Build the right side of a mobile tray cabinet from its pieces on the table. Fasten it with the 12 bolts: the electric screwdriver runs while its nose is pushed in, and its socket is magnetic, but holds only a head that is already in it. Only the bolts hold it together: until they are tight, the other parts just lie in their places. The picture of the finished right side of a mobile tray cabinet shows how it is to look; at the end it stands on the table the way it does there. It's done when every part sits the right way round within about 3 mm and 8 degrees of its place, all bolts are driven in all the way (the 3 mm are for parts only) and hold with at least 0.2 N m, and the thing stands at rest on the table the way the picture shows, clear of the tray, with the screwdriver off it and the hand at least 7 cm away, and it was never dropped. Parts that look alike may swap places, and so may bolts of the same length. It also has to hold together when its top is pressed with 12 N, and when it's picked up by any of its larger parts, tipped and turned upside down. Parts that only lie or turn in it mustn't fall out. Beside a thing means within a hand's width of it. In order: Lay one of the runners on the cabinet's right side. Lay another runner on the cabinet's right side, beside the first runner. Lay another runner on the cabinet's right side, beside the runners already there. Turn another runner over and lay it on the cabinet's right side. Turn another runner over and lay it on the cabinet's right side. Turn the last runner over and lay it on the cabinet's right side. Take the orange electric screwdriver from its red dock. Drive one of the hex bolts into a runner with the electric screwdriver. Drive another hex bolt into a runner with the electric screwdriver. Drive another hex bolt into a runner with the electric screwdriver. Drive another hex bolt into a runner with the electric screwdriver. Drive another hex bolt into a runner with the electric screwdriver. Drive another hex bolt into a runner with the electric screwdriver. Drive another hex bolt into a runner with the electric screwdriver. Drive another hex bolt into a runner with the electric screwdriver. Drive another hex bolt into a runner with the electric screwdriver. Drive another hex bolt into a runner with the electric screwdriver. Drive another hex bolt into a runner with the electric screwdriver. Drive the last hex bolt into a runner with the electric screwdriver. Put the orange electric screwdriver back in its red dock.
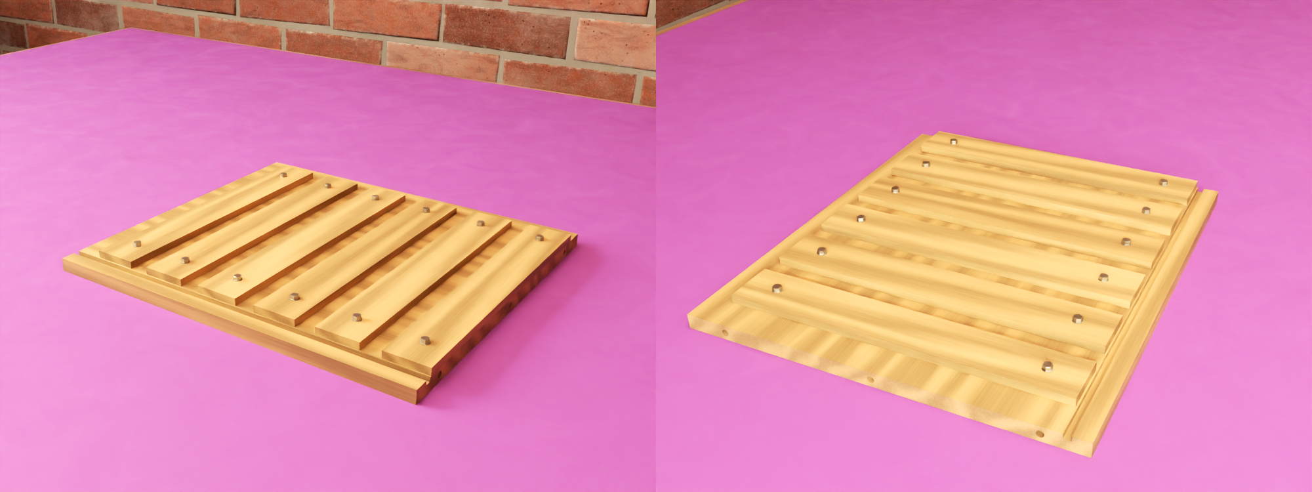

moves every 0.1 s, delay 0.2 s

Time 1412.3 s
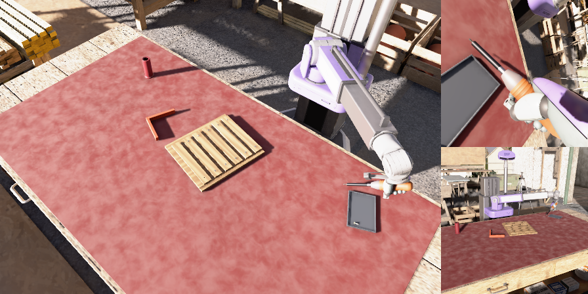C552 R648762398520585451538539584000t536565602i519531574m506529574r491526568l480527568e628711423

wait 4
Ri502499493r499501488
Rt498502499
Rl502500485
hold
Ri501499492
hold
Rr500501488
Rt498503499m500501498
hold
hold
Rm500500498
Rl503501485
Ri500499492
hold
R497496501
R493493502499501500500t498504498m500499498r501501488
R484489503498504500500
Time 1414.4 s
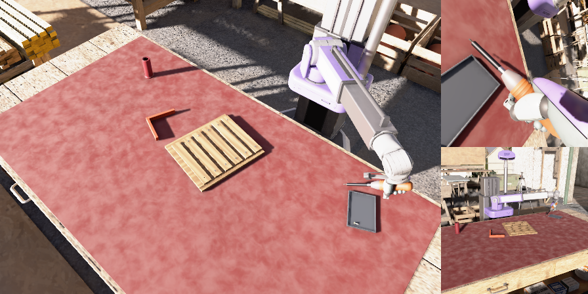C552 R648762398520585451538539584000t536565602i519531573m505529574r491526568l480528568e628711423

R473486504497508500500
R460485504497512500500
R450485504496514500500
R446486505495515500500r500501488l502500485
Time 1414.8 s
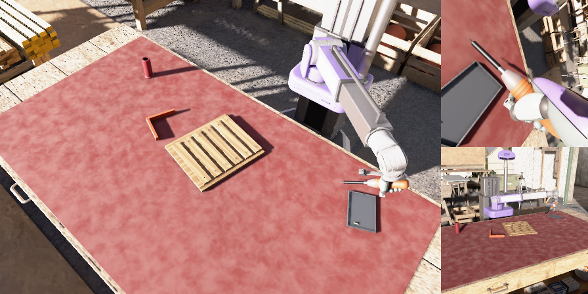C552 R640758399517583447544541580000t536565602i519531573m505529574r492526568l480528568e619708428

R446487505494516500500i501499492
R446489506494516500500
R445490506495515501500
R442490508495515501500
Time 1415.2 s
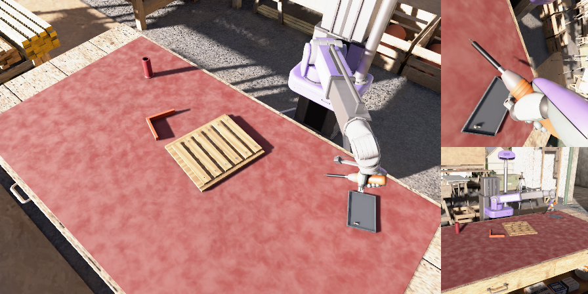C552 R621754399508580440558546568000t536565602i519531573m505529574r492526568l480527568e606705434

R442490509495515501500
R442489510494515500500r499501488
R444489510494515501500t498503497
R443489512495515501500
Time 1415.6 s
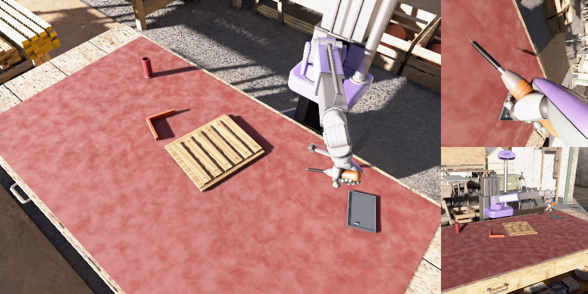C552 R598751401495575434570550551000t536565602i519531573m505529574r492526568l480527568e589703442

R444490514495515501500
R445490514495515500500
R446490514495515501500t499503499
R446491513495515501500r500501488
